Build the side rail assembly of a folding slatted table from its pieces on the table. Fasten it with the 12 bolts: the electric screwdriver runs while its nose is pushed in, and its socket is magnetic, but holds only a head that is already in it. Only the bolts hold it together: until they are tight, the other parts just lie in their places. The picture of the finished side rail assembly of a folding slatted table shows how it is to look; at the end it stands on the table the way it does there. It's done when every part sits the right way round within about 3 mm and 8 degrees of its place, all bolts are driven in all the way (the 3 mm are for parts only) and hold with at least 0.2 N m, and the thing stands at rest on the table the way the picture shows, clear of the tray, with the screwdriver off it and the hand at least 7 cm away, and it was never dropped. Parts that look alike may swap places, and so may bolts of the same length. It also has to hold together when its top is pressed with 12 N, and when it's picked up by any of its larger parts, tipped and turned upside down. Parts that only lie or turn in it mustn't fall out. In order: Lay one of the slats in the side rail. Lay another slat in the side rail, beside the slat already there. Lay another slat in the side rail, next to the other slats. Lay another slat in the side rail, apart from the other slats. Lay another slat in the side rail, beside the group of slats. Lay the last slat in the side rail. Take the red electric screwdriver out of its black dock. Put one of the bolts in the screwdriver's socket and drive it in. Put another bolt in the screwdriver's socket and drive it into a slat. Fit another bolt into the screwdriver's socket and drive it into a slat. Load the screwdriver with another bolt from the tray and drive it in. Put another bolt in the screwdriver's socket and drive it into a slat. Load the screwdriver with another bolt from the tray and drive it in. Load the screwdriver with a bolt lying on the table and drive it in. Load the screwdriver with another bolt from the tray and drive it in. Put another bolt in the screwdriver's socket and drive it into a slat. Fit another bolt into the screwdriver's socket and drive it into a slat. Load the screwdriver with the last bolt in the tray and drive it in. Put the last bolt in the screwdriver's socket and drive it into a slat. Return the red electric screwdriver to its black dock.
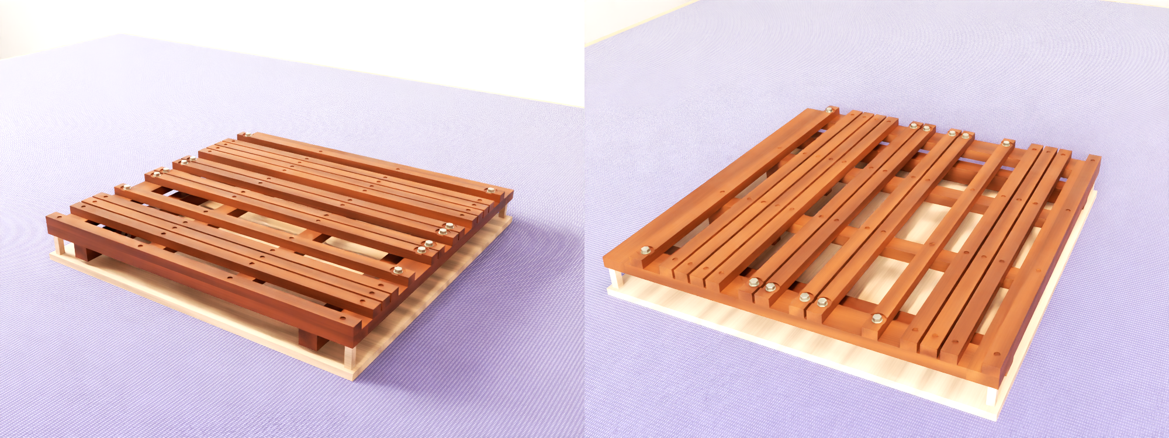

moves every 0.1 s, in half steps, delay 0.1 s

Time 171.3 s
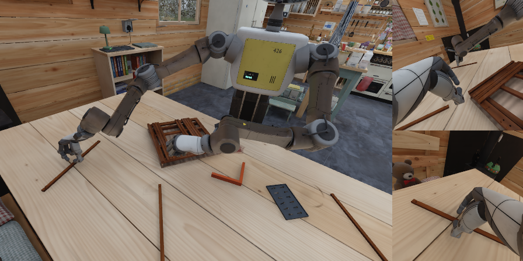C535 R381647385494596473402500522009t517533622i518569623m507547580r489543571e447580474 L489623384460586531592538512000t518461622i519437624m506453580r489456571e620589383

hold
hold
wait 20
R502502501
R502510501
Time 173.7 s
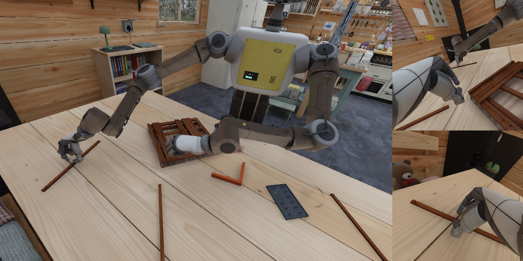C535 R381647385494596473403500522009t517533622i518569623m507547580r489543571e447580473 L489623384460586531592538512000t518461622i519437624m506453580r489456571e620589383

R502516501
R502516501
R503514502
R503508502
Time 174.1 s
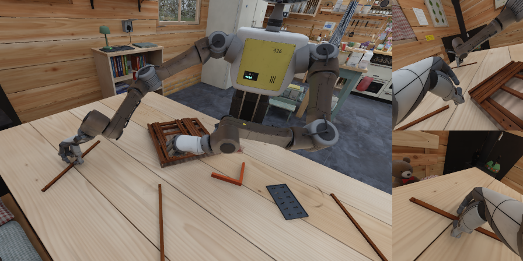C535 R381651385494596473403500522009t517533622i518569623m507547580r489543571e448582472 L489623384460586531592538512000t518461622i519437624m506453580r489456571e620589383

R503502502
R502498501
R502498501
hold
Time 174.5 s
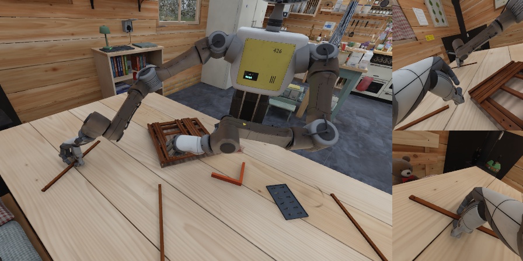C535 R381652385494596473403500522009t517533622i518569623m507547580r489543571e449582472 L489623384460586531592538512000t518461622i519437624m506453580r489456571e620589383

hold
Rt500504500i500497500
Rt501505500i501496500
Rt501505500i501495500
Rt501505500i501496500
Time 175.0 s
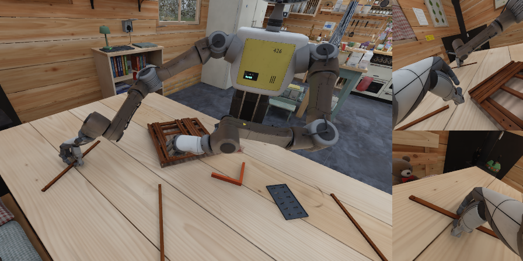C535 R381652385494596473403500522004t517537622i519566623m507547580r489543571e449582472 L489623384460586531592538512000t518461622i519437624m506453580r489456571e620589383

R503498502t501505500i500496500
Rt500502500i500496500
Rt500502499i500498499
Rt501505497i501494497m500500497r500500498
Rt501509496i502491495r500500497
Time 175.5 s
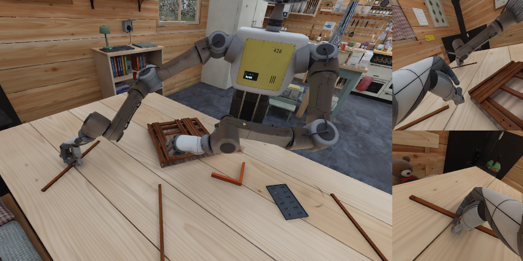C535 R381652385494596473403500522000t518540622i519564624m507547580r489543571e449582472 L489623384460586531592538512000t518461622i519437624m506453580r489456571e620589383

Rt500509497m500500496r500500497
Rt500509497m500500497r500500497
R502494501t500509497m500500497r500500497
R502492501t500508497m500500497r500500497
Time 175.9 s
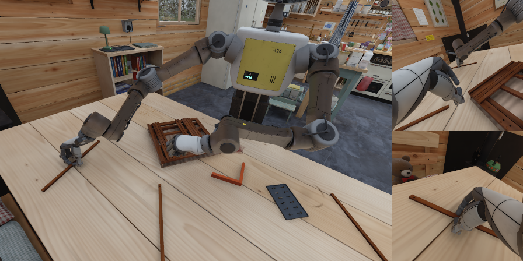C535 R381652385494596473403500522000t518540622i520563623m507547576r489544567e449582472 L489623384460586531592538512000t518461622i519437624m506453580r489456571e620589383

R502490501t500508497i500492497m500500497r500500497
R502486504t500508497m500500497r500501497
R503482502t501508497m500500497r500501497
R503478502t500509497m500500497
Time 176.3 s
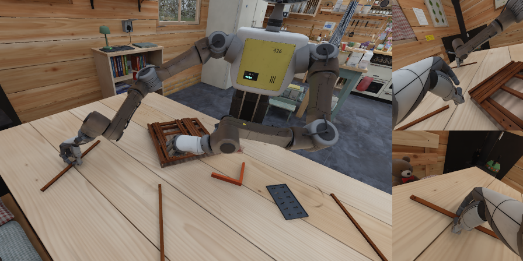C535 R381650385494596473403500522000t518540622i519562623m507547571r489544563e448581473 L489623384460586531592538512000t518461622i519437624m506453580r489456571e620589383

R503478502t500509497m500501498r500501498
R502482501t500509497m500501498
Rt500509496m500501499r499502499
R502494501t500508496m500501499
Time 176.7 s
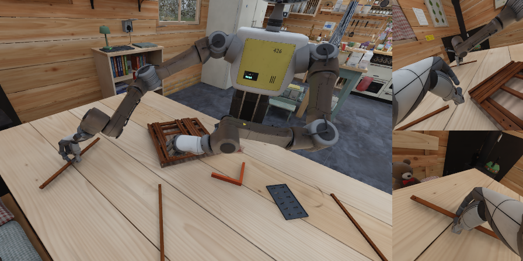C535 R381647385494596472403500522000t518541622i519562623m507548568r489545561e447580473 L489623384460586531592538512000t518461622i519437624m506453580r489456571e620589383

Rt500508496
Rt500508497
Rt500509497
Rt500509497
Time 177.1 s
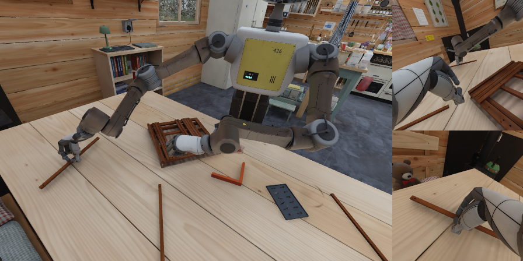C535 R381647385494596473403500522000t518541622i519562623m507549568r488547560e447580473 L489623384460586531592538512000t518461622i519437624m506453580r489456571e620589383

Rt500509496
Rt500509496
Rt500508496
R503496502t500508496
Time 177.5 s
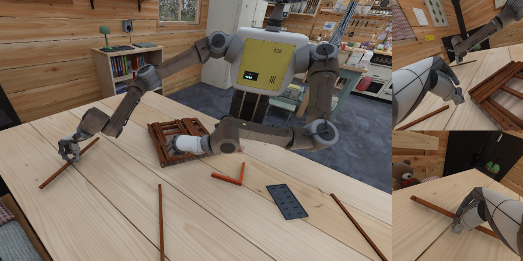C535 R381647385494596473403500522000t518541622i519562623m507549568r488547560e447580473 L489623384460586531592538512000t518461622i519437624m506453580r489456571e620589383

Rt500508497
Rt500509497
Rt500509497
Rt500509496
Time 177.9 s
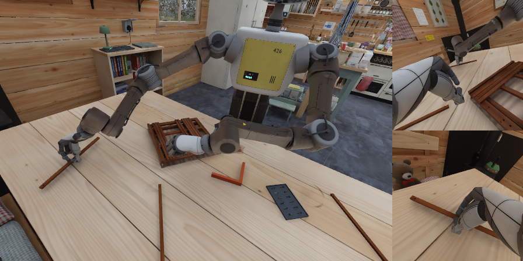C535 R381647385494596473403500522000t518541622i519562623m507549568r488547560e447580473 L489623384460586531592538512000t518461622i519437624m506453580r489456571e620589383

Rt500509496
Rt500509496
Rt500509496
Rt500509496
Rt500508496
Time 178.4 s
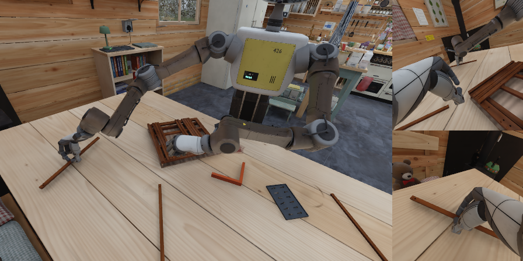C535 R381647385494596473403500522000t518541622i519562623m507549568r488547560e447580473 L489623384460586531592538512000t518461622i519437624m506453580r489456571e620589383

Rt500508497
Rt500509497
Rt500509497
Rt500509496
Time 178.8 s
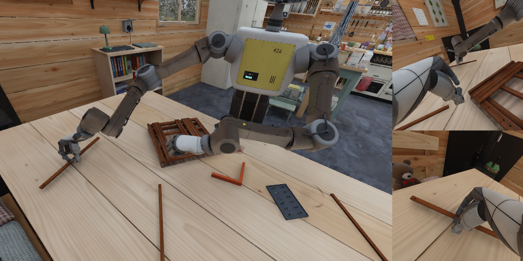C535 R381647385494596473403500522000t518541622i519562623m507549568r488547560e447580473 L489623384460586531592538512000t518461622i519437624m506453580r489456571e620589383

Rt500509496
Rt500508496
Rt500508496
Rt500508496
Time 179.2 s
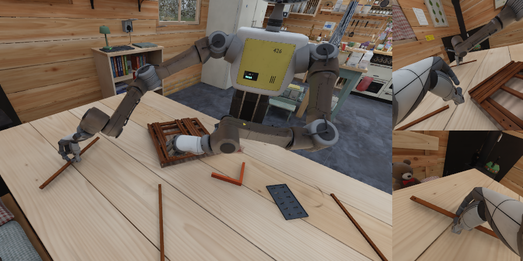C535 R381647385494596473403500522000t518541622i519562623m507549568r488547560e447580473 L489623384460586531592538512000t518461622i519437624m506453580r489456571e620589383

Rt500509497
Rt499509497
Rt499509497
Rt499509496
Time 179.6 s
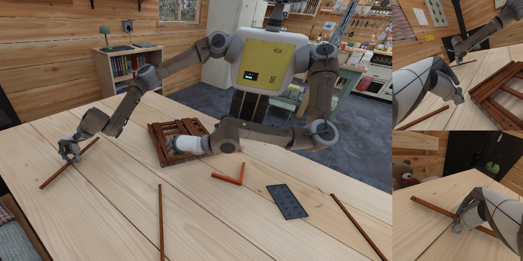C535 R381647385494596473403500522000t518541622i519562623m507549568r488547560e447580473 L489623384460586531592538512000t518461622i519437624m506453580r489456571e620589383

Rt499509496
Rt499509496
Rt499509496
Rt499509496
Rt499509496
Rt499509496i502492496
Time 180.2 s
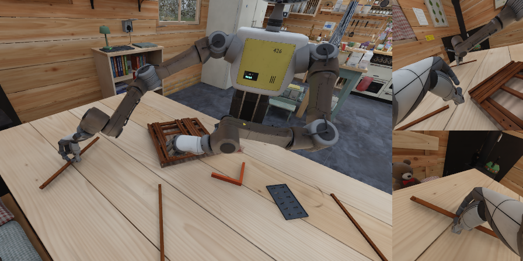C535 R381647385494596473403500522000t518541622i519562623m507549568r488547560e447580473 L489623384460586531592538512000t518461622i519437624m506453580r489456571e620589383

Rt499509496
Rt499508496
Rt499508497i501492496
Rt499508497
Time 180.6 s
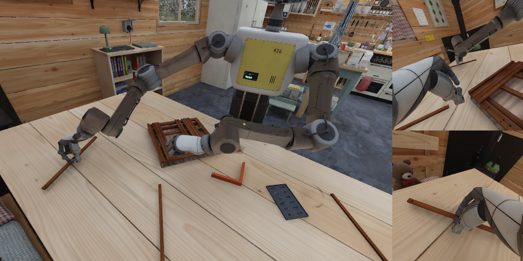C535 R381647385494596473403500522000t518541622i520562623m507549568r488547560e447580473 L489623384460586531592538512000t518461622i519437624m506453580r489456571e620589383

Rt499508497
Rt499509496
Rt499509496
Rt499509496
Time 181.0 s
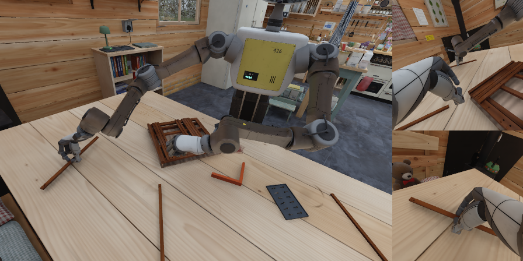C535 R381647385494596473403500522000t518541622i519562623m507549568r488547560e447580473 L489623384460586531592538512000t518461622i519437624m506453580r489456571e620589383

Rt499509496
Rt499509496
Rt499509496
Rt499509496
Rt499509496
Rt499509496
Rt499509496
Rt499509496
Rt499509496
R503492502t499509497 L504496500
R503474502t499509497e494486499 L508494498
R509454501t499509496 L510490494
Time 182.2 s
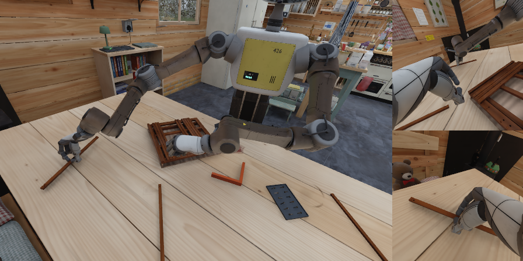C535 R381646385494596473403500522000t518541622i519562623m507549568r488547560e446579474 L489623384460586531592538512000t518461622i519437624m506453580r489456571e620589383

R525436497499494502500t499509496 L512486488499502502500
R544426496497486501500t499509496 L510484483
R560428494497476498500t499509496 L509482477502502501500
R571436494497468498500t499509496e479460546 L508482475503502502500
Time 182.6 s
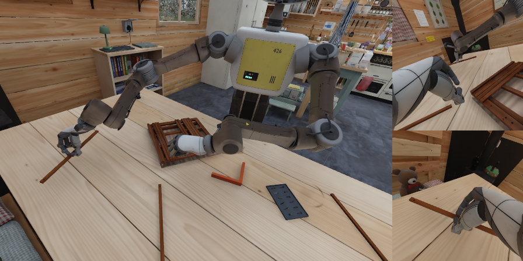C535 R387633384495595471401499516000t518541622i519562623m507549568r488547560e442572482 L491621380460586531591539511000t518461622i519437624m506453580r489456571e621586381

R572444492496462500500t499508496 L507482469502504504500
R572452492495460497500t499508496 L504480463502504504500
R571456491495460497500t498509496 L501480459504506505500
R571456491494460499500t499509497 L500482458506506506500
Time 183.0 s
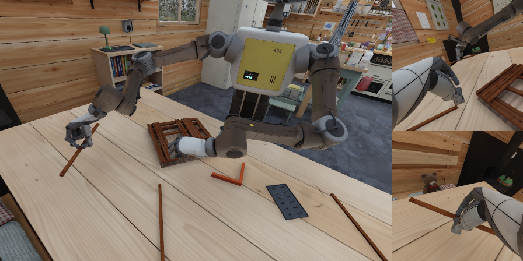C535 R403622382503595468401500489000t518540622i519562623m507549568r488547560e439565491 L491617373459584535591541509000t518461622i519437624m506453580r489456571e620582379

R574458493494460499500t498509497 L500480458506506506500
R575460491493462496500t498509496e492466525 L500480458506506506500
R573458490493462496500t498509496 L501480456504506505500
R575458491495460497500t498509496 L501480456504504505500
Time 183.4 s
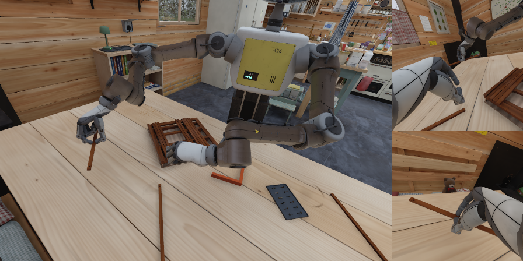C535 R418614380513593466407499463000t518541622i519562623m507549568r488547560e437558498 L491614364457581540589545507000t518461622i519437624m506453580r489456571e614580379

R575458491494460499500t498509496 L504478458506504506500
R577460492494460499500t498509496 L507478460506506506500
R575460491494460499500t498509496 L514476462504506505500
R573458490494460499500t498509496 L518474466504506505500
